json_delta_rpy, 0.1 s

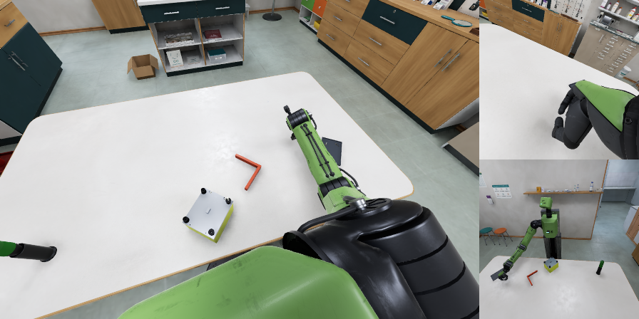R 519 -488 802, 24 7 -97, -8 -99 -9, 0, tips 17 36 106, 19 59 108, 6 43 74, -10 40 66. Base. Head -22 56. Camera 116 -27 1435, 52 -21 -83, -38 -93 0

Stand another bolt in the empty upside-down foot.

{"arm": {"position": {"x": -7.8, "y": -16.6, "z": -1.6}, "rotation": {"roll": -0.3, "pitch": -0.2, "yaw": -3.8}}}
